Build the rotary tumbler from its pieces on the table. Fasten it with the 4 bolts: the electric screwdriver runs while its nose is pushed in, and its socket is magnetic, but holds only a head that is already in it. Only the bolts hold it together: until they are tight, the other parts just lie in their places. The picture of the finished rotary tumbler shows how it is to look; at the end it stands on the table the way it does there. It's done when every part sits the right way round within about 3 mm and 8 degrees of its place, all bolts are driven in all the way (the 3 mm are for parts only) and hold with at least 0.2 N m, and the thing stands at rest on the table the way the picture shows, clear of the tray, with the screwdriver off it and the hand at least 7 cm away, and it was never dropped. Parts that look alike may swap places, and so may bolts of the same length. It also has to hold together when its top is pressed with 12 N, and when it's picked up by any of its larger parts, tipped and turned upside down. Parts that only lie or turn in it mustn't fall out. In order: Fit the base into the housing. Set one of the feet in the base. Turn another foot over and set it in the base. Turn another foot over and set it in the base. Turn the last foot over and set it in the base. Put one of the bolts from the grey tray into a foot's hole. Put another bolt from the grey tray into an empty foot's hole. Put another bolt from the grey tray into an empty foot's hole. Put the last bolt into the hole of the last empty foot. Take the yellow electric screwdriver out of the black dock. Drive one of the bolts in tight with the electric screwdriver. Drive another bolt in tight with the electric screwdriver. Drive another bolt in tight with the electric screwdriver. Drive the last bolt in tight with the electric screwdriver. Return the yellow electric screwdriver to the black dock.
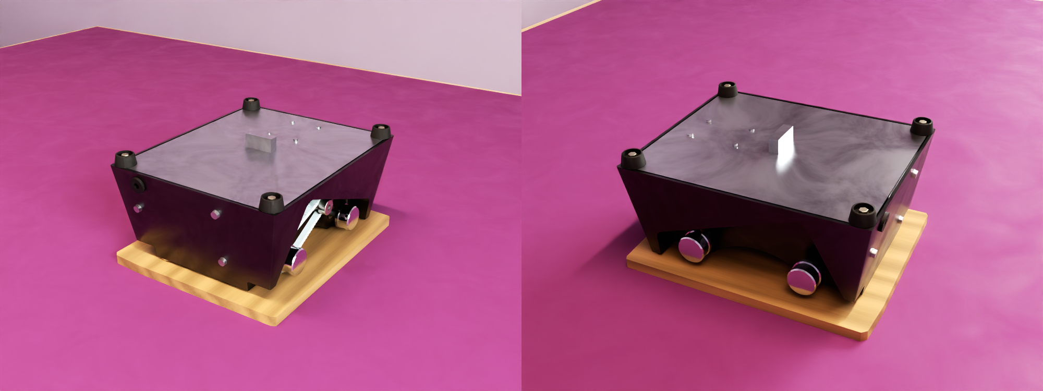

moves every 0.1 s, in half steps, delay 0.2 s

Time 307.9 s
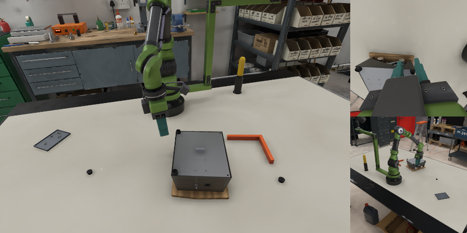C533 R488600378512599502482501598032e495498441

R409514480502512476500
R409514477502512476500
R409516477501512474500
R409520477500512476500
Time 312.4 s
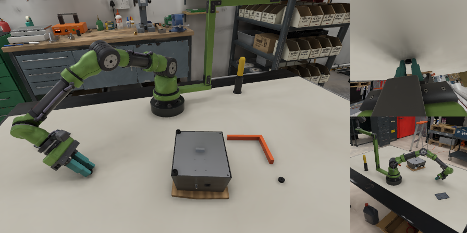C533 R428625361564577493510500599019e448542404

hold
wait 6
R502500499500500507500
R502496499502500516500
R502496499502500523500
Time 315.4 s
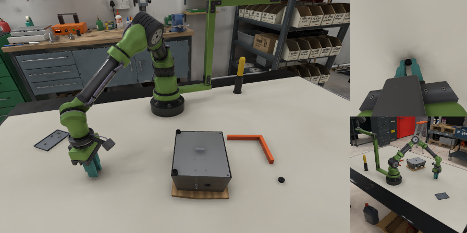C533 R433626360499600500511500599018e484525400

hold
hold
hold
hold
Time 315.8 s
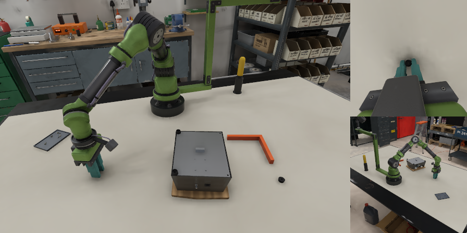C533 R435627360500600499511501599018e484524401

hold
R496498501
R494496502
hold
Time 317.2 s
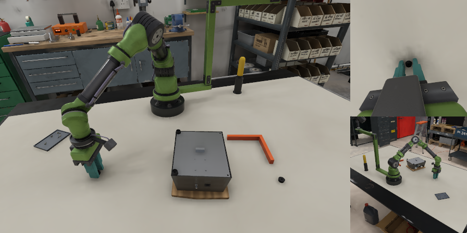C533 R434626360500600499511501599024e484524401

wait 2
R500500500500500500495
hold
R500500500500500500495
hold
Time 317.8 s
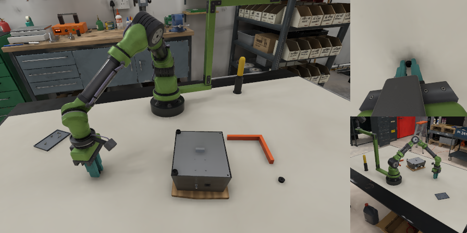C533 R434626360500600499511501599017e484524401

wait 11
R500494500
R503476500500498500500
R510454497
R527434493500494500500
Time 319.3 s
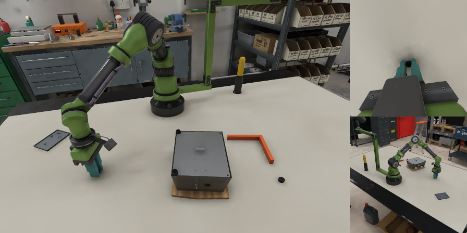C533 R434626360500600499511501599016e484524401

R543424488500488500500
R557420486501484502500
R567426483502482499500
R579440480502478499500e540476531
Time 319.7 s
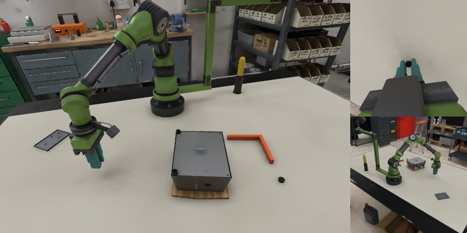C533 R439612359500600499505501600016e488517407

R590456477500472500500
R597472477500468500500
R601482476502468499500
R603488475502468499500
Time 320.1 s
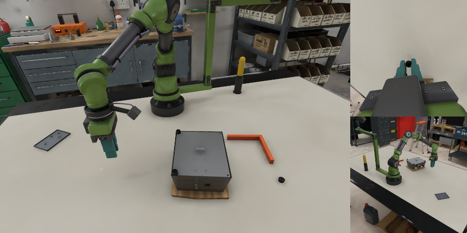C533 R457599354500600499488501599016e497511414

R603492475500468500500
R603494475500468500500
R603494475499468498500
R602494473499466498500
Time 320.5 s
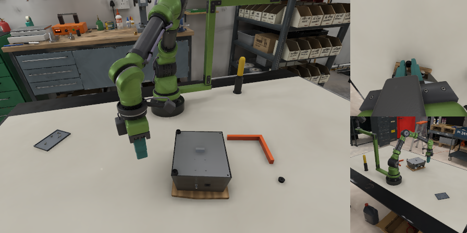C533 R479596349500600500464500593016e504510417

R602496473500466500500
R603500475500468500500
R603502475500468500500
R602502473500470500500
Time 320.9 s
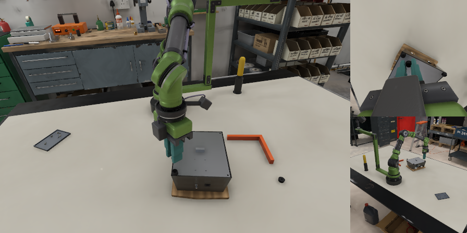C533 R502595343500600500441500581016e510512417

R599502473499472498500
R587506477499476498500
R567514483500482500500
R536524489500490500500
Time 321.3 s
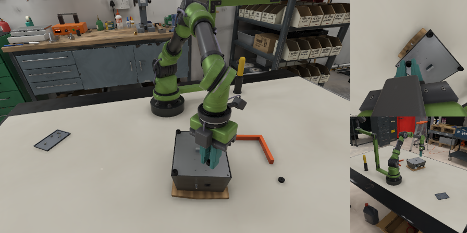C533 R524595337500600500424500565016e517518412

R514526495499496498500
R503516498
hold
hold
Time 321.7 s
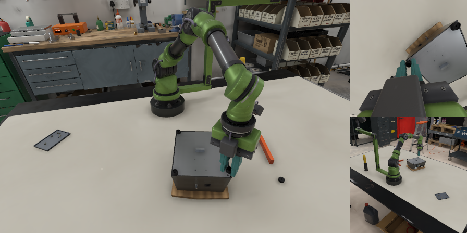C533 R534599335500600500419500558016e520523409

hold
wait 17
R498502501
R499508506
R499512508
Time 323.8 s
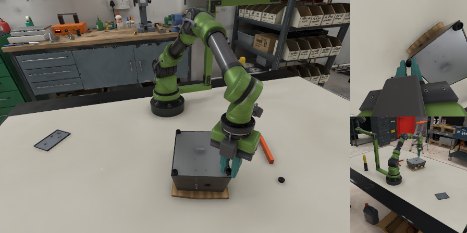C533 R534600335500600499419501558016e520523409

R502514506
R502512503
R500510500
R500508500
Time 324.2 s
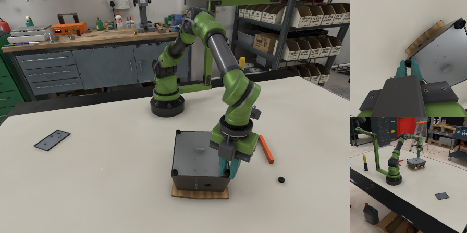C533 R534603336500600499419501558016e521523410

R500506500
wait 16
R500502500500500500514
R500502500500500500508
hold
hold
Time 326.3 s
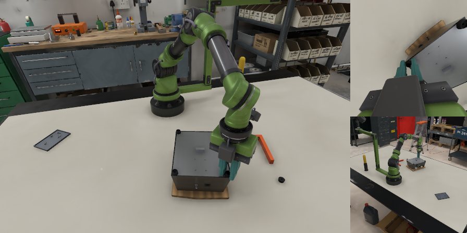C533 R534604336500600499419501558016e521523409

hold
hold
hold
hold
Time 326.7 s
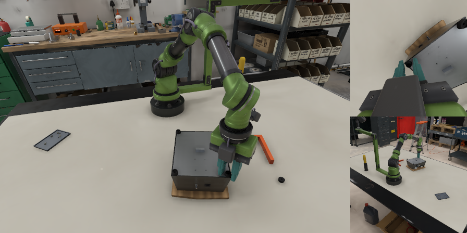C533 R534604336500600499419501558024e521523409

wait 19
R500498500500500500508
R504484502502500499500
R512468506505502496500
R534470510513508491500
R557482513521514485500
R568494515523516481500
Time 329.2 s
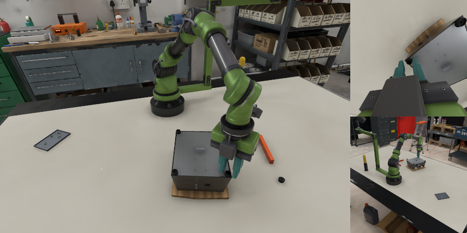C533 R535601337502600501419501559031e521523410

R569500514525516480500
R569502514524516478500
R567506513522516476500
R567514513522516476500
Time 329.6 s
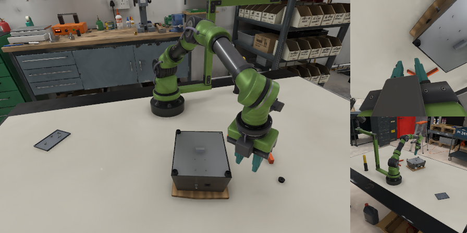C533 R549598340516597517426500567032e521530404

R568524512521516475500
R570540511521516475500
R570554511520516476500
R557560511515512479500
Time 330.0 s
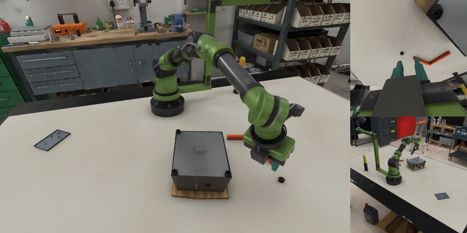C533 R564601343535589530435500576032e521538399

R539556506510510483500
R521550502506506491500
R510542500502502496500
R503524500
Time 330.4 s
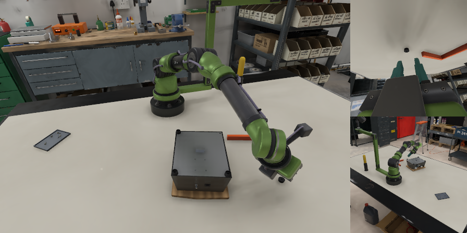C533 R576614345552578536443500582032e522548395

R500508500
hold
hold
hold
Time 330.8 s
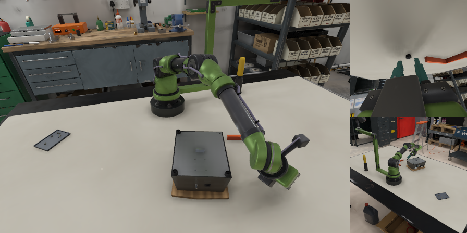C533 R578619345553576536444500583032e523551394

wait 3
R501504502500500500492
R507512507e512500506
R514518512
R513518511
R507516507
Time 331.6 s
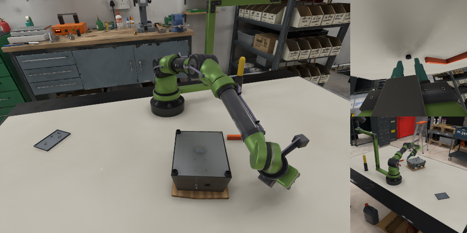C533 R578620346553577536444500583026e524551394

R506516505
R505514504
R503508500
hold
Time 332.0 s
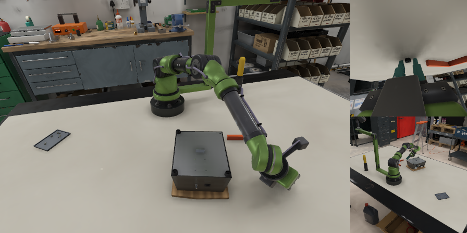C533 R580624347553577536444500583024e525552395

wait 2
R500502500500500500497
R500502500499500498496
R500502500499500498508
R502502499500500500497
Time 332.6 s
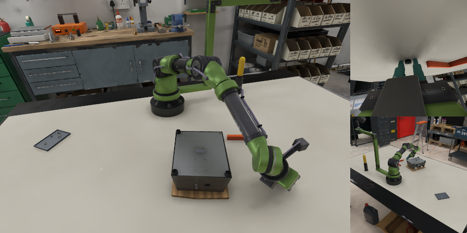C533 R581625348553577536443500582025e525553395

hold
hold
hold
R500502500498500501497
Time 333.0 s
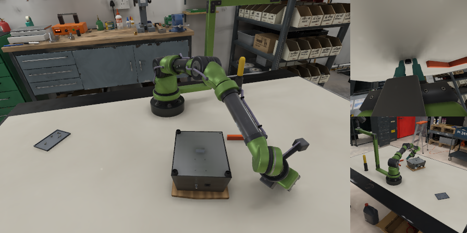C533 R581625347553576537443500582022e525553394

hold
hold
hold
hold
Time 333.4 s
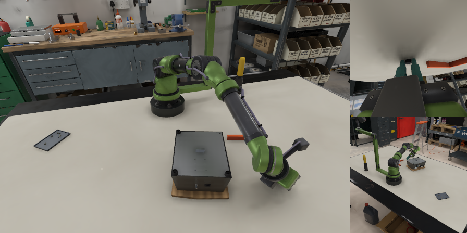C533 R581625347553577536443500582017e526552395

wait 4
R500502500498500501500
R500498500495500506500
R501496502489500515500
R501496502485500521500
R501498502483500525500
R500500500480500527500
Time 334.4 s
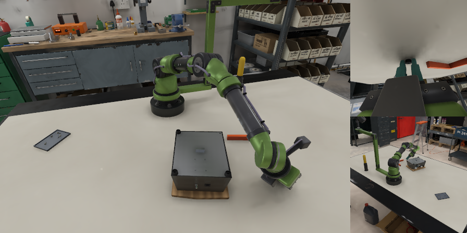C533 R581625348548581533443500582017e528550397

R502500499480500530500
R500500500480502530500
R501500502480500530500
R501500502480500530500
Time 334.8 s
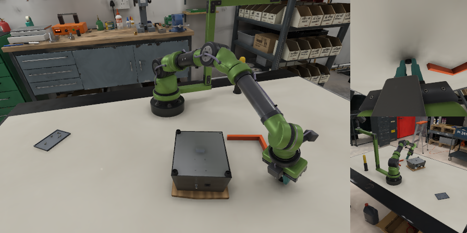C533 R581624348531593521443500582017e534545403

R502500499481500528500
R502500499483500525500
R503502500487500519500
R504504502
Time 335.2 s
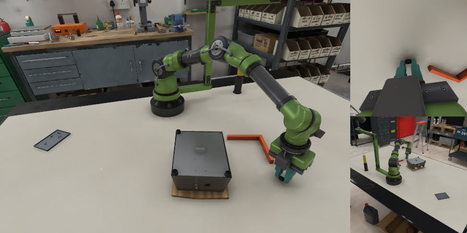C533 R581624348509599506443500583017e542544411

R505506504
R506506505
R507506507500500500500
R507506507
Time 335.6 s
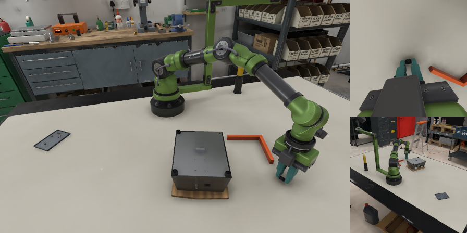C533 R582625348501600500444500583018e546546413

R507506507
R510504507
R510506507
R510506507
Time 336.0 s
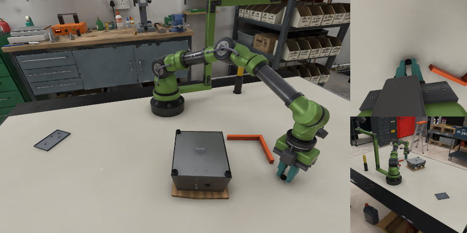C533 R584626349500600500444501583018e546546414

R507504507500500500506
hold
R500500500
hold
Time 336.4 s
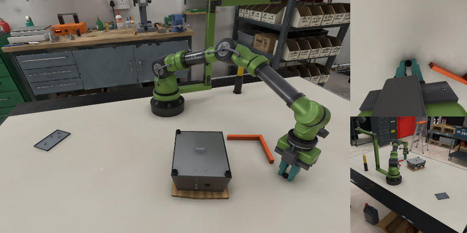C533 R586627351500600500444500583018e547547415

hold
hold
hold
R498498497
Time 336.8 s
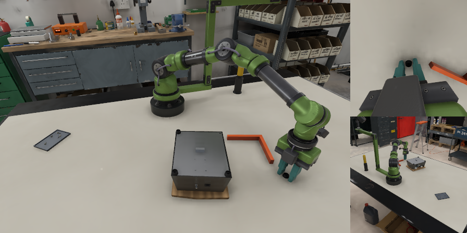C533 R586627351500600500444500583024e547547415

R496496498
hold
hold
R500500500
hold
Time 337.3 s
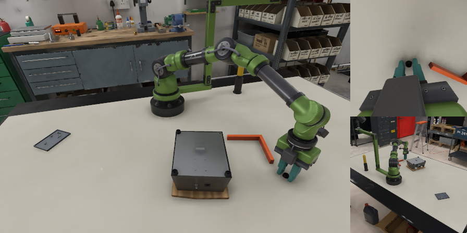C533 R585626351500600500444500583024e547546415

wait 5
R500500500500500500495
hold
hold
hold
R500500500500500500495
hold
R500500500500500500495
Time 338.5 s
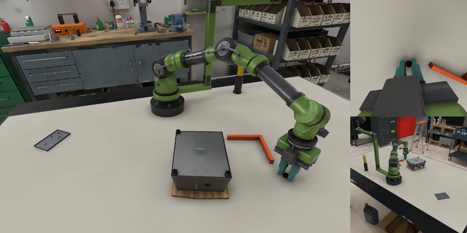C533 R585626351500600500444500583017e547546415

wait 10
R500498500
R498482501500496500500
R495464504500492500500
R486458508500482500500
R476464515500470500500
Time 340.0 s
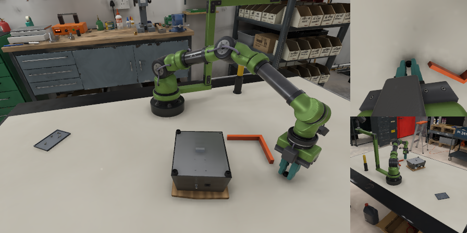C533 R585624351501600500442501581016e547545415

R471470518500466500500
R470474517501464502500
R471476518501464502500
R471476518500464500500
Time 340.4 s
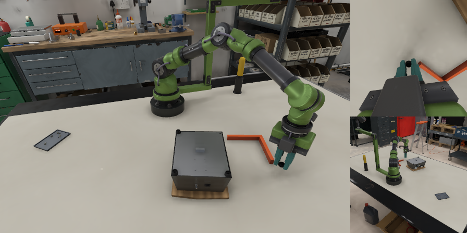C533 R580616354501600499426501567016e544536419

R471476518500464500500
R472478516501464502500
R473480517501464502500
R473482517500464500500
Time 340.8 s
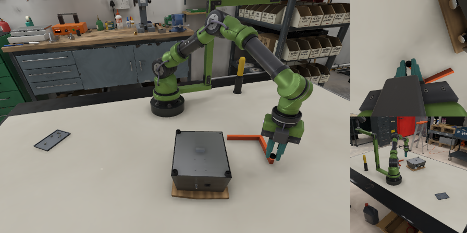C533 R573611358501600499410501544016e539527422

R475482516500464500500
R476482515501464502500
R476482515501466502500
R475482516500466500500
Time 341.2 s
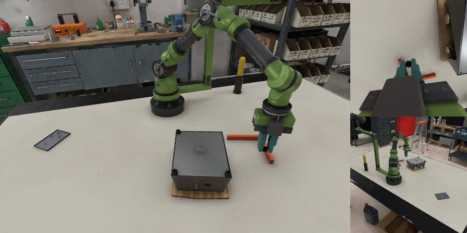C533 R568607362501600499401501517016e534520425

R473484514500464500500
R475484516500464500500
R475484516500464500500
R475486516501464502500
